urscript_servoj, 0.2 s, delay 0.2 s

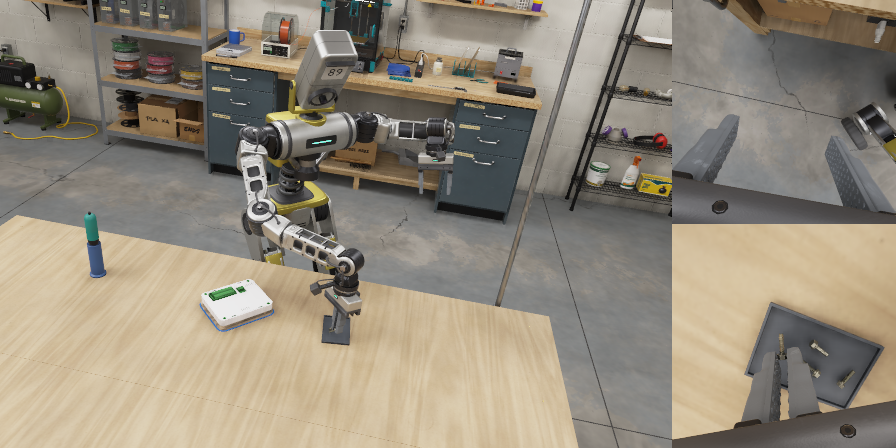R joints 67 22 -68 53 61 -88 120, 579 -222 37, 1 -9 -100, -100 5 -2, 8. L joints 78 69 -55 125 90 -105 6, 380 282 265, 21 0 -98, -73 -67 -15, 77. Torso joints 382. Base. Camera 1504 -976 1036, -69 53 -49, 57 82 9
servoj([1.1627, 0.3881, -1.1896, 0.9195, 1.0565, -1.5347, 2.0932]) # right
rq_move(236) # right
servoj([1.3549, 1.2002, -0.9671, 2.1789, 1.5628, -1.8245, 0.0969]) # left
rq_move(75) # left
set_torso([0.382])
set_base([0.000, 0.000, 0.0000])

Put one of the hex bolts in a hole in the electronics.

servoj([0.9871, 0.7886, -1.0007, 1.3458, 1.2307, -1.4423, 2.1077]) # right
rq_move(255) # right
servoj([1.3560, 1.1994, -0.9663, 2.1785, 1.5637, -1.8259, 0.0974]) # left
set_base([0.000, 0.000, 0.0002])
